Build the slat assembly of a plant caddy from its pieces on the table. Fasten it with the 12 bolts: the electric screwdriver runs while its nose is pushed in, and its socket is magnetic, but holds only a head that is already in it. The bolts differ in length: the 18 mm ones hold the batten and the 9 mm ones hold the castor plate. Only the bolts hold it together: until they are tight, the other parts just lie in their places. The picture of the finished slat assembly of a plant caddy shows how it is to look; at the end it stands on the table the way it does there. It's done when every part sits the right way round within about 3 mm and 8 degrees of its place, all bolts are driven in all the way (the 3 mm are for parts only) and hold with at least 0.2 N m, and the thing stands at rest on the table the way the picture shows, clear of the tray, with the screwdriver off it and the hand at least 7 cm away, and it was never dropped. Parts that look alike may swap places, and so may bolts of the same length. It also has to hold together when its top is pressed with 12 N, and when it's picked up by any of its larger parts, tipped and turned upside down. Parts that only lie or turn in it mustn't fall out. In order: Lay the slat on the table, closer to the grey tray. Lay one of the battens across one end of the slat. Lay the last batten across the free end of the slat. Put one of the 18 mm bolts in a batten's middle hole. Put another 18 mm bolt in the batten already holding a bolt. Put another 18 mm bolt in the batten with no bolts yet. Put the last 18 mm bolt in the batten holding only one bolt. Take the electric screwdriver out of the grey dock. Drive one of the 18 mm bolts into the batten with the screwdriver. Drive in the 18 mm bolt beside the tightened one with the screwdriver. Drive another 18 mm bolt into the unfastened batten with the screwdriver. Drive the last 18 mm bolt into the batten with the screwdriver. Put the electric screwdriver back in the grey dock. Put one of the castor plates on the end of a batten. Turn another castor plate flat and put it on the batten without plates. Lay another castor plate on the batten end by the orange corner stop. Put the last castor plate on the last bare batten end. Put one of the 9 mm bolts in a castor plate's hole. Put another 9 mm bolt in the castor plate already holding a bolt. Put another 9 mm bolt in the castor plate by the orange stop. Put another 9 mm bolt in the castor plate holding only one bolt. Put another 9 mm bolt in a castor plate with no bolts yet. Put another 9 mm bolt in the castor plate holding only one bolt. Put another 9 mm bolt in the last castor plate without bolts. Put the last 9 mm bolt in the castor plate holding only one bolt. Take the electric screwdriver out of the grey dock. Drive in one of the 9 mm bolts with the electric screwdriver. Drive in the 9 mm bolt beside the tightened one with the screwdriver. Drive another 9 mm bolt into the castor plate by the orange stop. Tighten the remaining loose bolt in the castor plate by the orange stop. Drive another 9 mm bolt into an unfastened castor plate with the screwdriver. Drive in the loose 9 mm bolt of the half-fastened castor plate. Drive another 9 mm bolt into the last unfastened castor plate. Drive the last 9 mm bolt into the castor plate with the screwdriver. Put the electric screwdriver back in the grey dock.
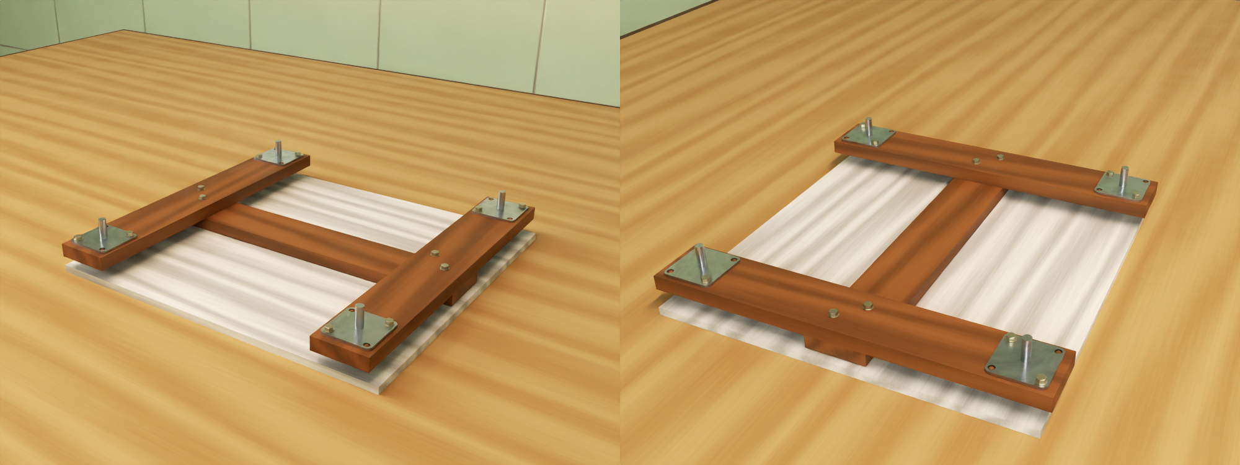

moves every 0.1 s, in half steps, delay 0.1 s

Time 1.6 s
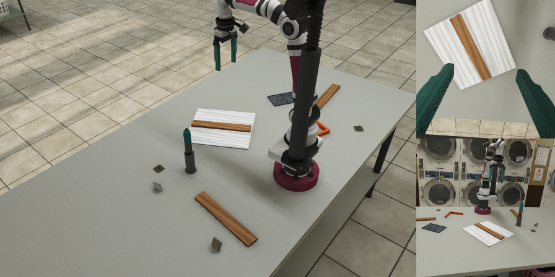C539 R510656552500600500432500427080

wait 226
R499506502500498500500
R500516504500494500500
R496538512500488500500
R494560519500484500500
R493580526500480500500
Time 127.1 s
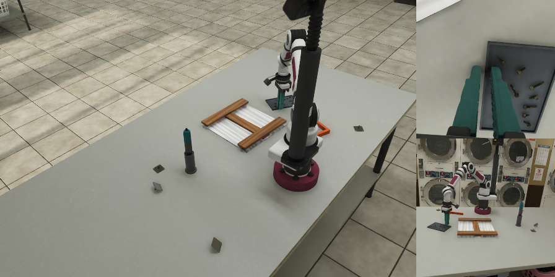C539 R578743608501600500476500597012

R543464542503512481500
R550470550503514479500
R552478551505514478497
R542486541503512481500
R525492525502506488500
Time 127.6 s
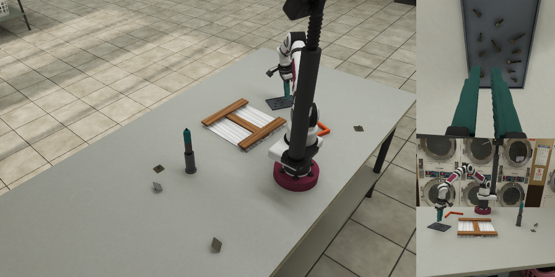C539 R589736618517599502486500599013

R511496513501502494500
hold
hold
hold
hold
hold
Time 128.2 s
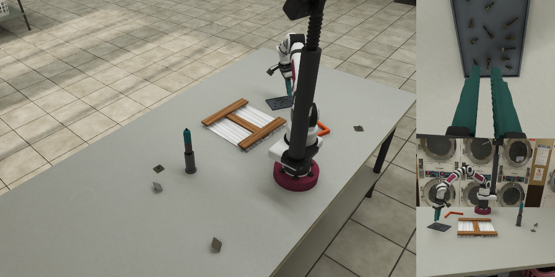C539 R592735621521598502488501599013

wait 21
R500502500
R502506501
R502512501
R505522503
R506530506501498498500
R506534506
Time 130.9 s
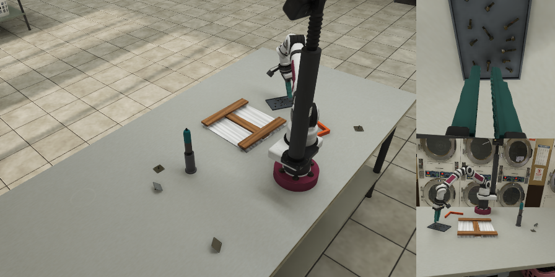C539 R592737621521598502488501599013

R503530506
R503526504
R501518503
R500510500
R498504499
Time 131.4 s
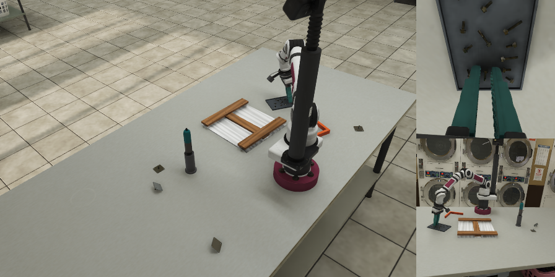C539 R593745622521598502487501599013

hold
hold
hold
R500502500500500500487
hold
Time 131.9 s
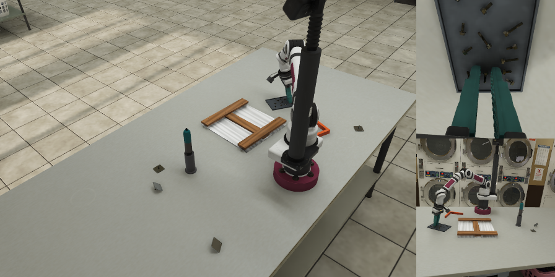C539 R593745622521598502487500599013

hold
hold
hold
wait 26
R501498498
R499492497499498502500
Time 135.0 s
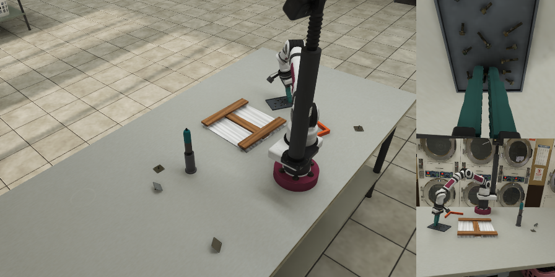C539 R593745622521598503487500599006

R491484491500492504500
R480476478501482510500
R465472456504474518500
R448474436504470527500
R440476422505480537500
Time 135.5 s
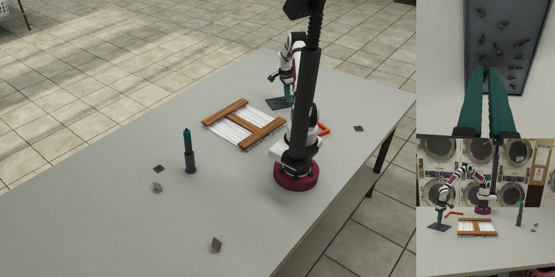C539 R588740616512599508473496596006

R437474416506496544500
R437474411502516551500
R436476408495532556500
R437482407486538559500
R437486407482534558500
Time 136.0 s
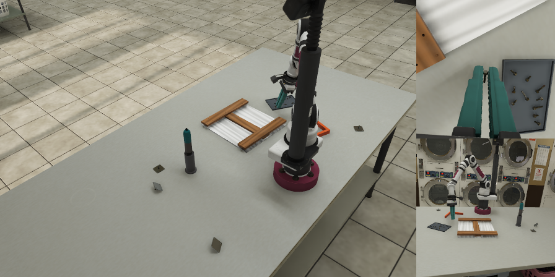C539 R572734594473595512487484598006

R438490405480524558500
R438492400480514558500
R442494398484500555500
R446496398487490552500
R452498404491484545500
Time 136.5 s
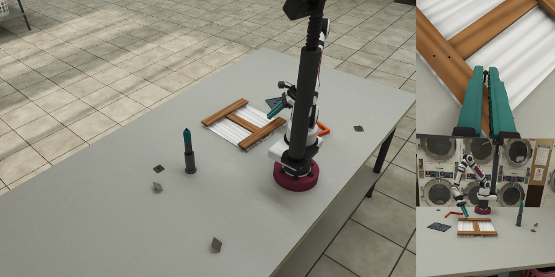C539 R556732568433574506505497600006

R463498414496482537500
R474500438498486524500
R485500465500492513500
R492502485499494506500
hold
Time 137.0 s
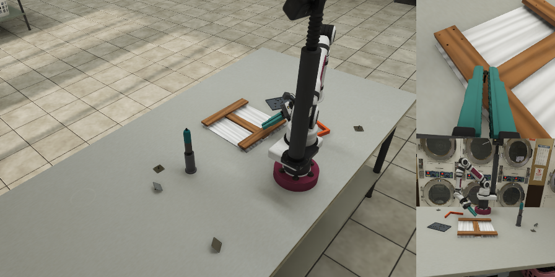C539 R549732553418557496495499600006

hold
R500500500
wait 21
R500502500
R501506498
R501510498
R501512498
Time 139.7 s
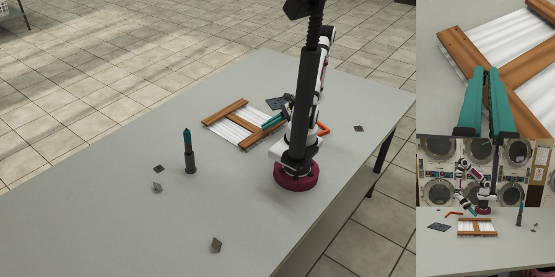C539 R549733552417556495494499600006

R500512500
R500508500
R500504500
R500502500
R498502499501500503500
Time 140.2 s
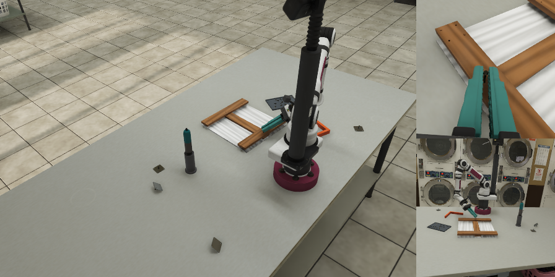C539 R549735552417556495494499600006

R498502499499500506500
R498502499500500513500
R500502500499500518500
R504502502499500522500
R504502500498500524500
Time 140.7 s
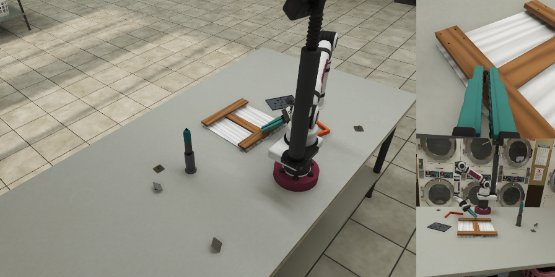C539 R549735552412547495494499600006

R504502500498502520500
R503502499500502513500
hold
R500504500
R500504500499500502500
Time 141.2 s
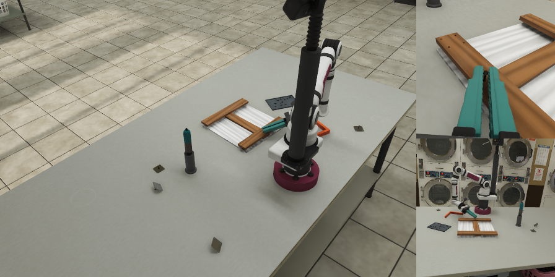C539 R550736552407535496495499600006

R500504500
R500504500500500500500
hold
R500500500
hold
hold
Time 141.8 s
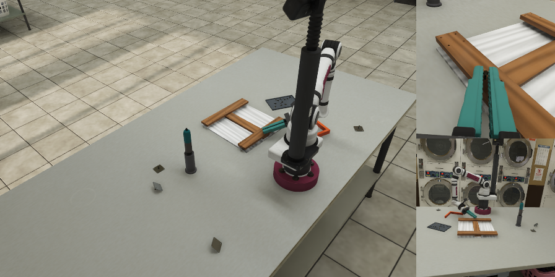C539 R550737552406535495495499600006

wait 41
R500500500500500500515
R500500500500500500504
R500498500
R502496501
R504490502503498499500
R508482507507496499500
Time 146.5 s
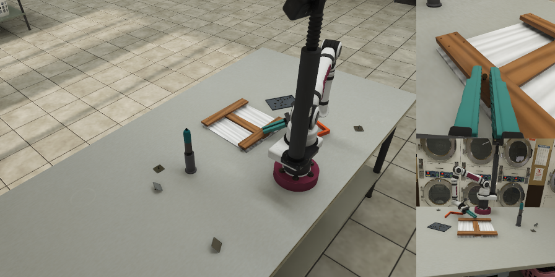C539 R550736552406535495495499600010

R511478513517494498500
R513480526533488493500
R512486536547482489500
R512492541557476488500
R513494543562474486500
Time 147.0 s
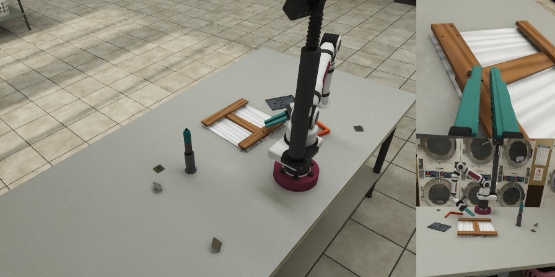C539 R553732558409542496483473595010

R516494545562470486500
R516494545560468485500
R517494544559466484500
R516496543560464482500
R516498543557462483500
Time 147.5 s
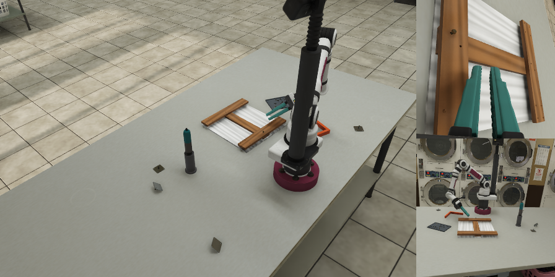C539 R557730569417556497454434559010

R516500543555460482500
R517500544554458484500
R518498542552456483500
R518500542551454482500
R518500542549452481500
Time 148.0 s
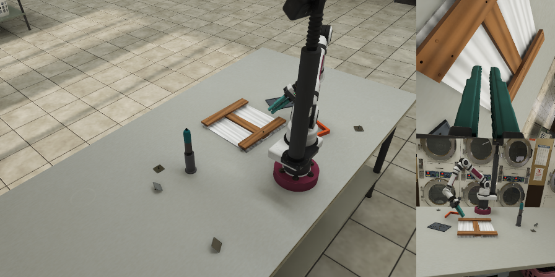C539 R561730580428569498431428501010

R517502541546450482500
R517502541544448483500
R519502540542446482500
R522502539541446483500
R522504539538444484500
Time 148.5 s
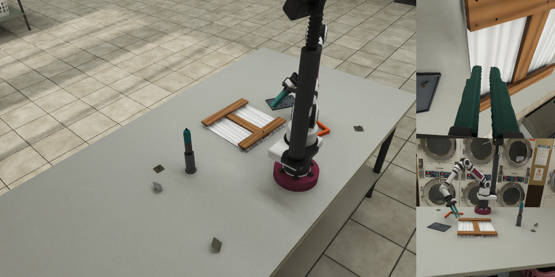C539 R566730591441581497435450443010

R519504540536442483500
R521504541535442482500
R523504542532440483500
R523506542529438484500
R524508545526436485500
